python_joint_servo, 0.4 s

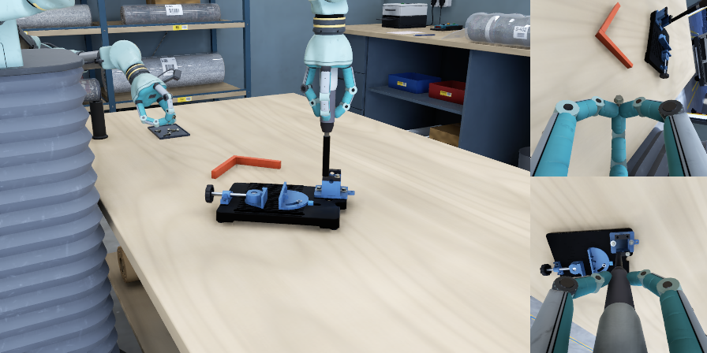R joints 101 32 -113 62 -102 95 -113, 619 -292 204, 1 0 -100, 35 -94 1, 21, tips 0 -19 145, 16 11 145, -16 9 145. L joints 28 54 -41 118 -115 62 -47, 429 148 108, 24 -72 -65, 23 -61 76, 0, tips 0 9 132, 8 -4 132, -5 -3 131. Torso joints 368. Base. Camera 50 -1140 438, 43 84 -34, 89 -46 -1
right.servo_j([1.757, 0.565, -1.969, 1.077, -1.789, 1.651, -1.972])
right.gripper.move(0.021)
right.move_thumb(0.000, -0.019, 0.145)
right.move_index(0.016, 0.011, 0.145)
right.move_middle(-0.016, 0.009, 0.145)
left.servo_j([0.485, 0.948, -0.722, 2.064, -2.000, 1.087, -0.813])
left.gripper.move(0.000)
left.move_thumb(0.000, 0.009, 0.132)
left.move_index(0.008, -0.004, 0.132)
left.move_middle(-0.005, -0.003, 0.131)
torso.move(0.368)
base.move(0.000, 0.000, 0.000)

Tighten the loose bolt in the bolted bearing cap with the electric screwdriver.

right.servo_j([1.711, 0.560, -1.969, 1.064, -1.787, 1.618, -1.963])
right.gripper.move(0.007)
right.move_thumb(0.001, 0.005, 0.132)
right.move_index(-0.014, -0.009, 0.124)
right.move_middle(0.015, -0.008, 0.124)
left.servo_j([0.493, 0.943, -0.726, 2.057, -2.001, 1.094, -0.814])
left.gripper.move(0.001)
left.move_thumb(0.000, 0.001, 0.127)
left.move_index(-0.003, 0.003, 0.122)
left.move_middle(0.003, 0.002, 0.124)
torso.move(0.367)
